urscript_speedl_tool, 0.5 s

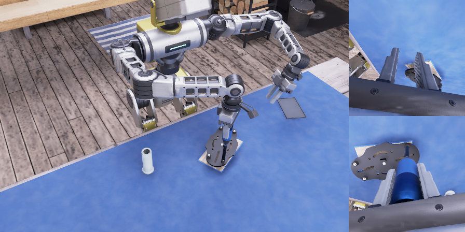R 195 879 873, 1 100 -1, -44 -1 -90, 34. L 433 971 1175, -45 89 -13, 28 0 -96, 26. Base. Camera 1854, 0 68 74, 100 0 0

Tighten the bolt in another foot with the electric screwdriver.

speedl(in_tool([0.001, 0.000, -0.002, 0.00, 0.00, 0.00]), a=5) # right
rq_move(254) # right
speedl(in_tool([0.000, 0.000, 0.000, 0.00, 0.00, 0.00]), a=5) # left
rq_move(194) # left
set_base([0.000, 0.000, 0.000])
